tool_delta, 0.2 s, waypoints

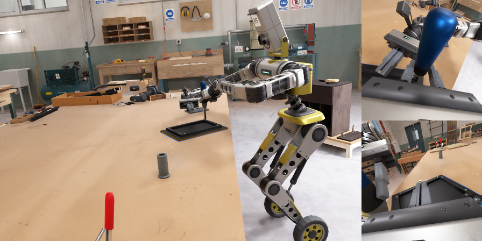R 28 411 1770, 13 12 -98, -99 0 -13, 2. L 106 379 1819, -38 51 77, 90 1 44, 34. Base. Camera 521, -2 26 97, 100 8 0

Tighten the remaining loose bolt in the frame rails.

R500500500500500500502 L492501504499498499490 B500500500
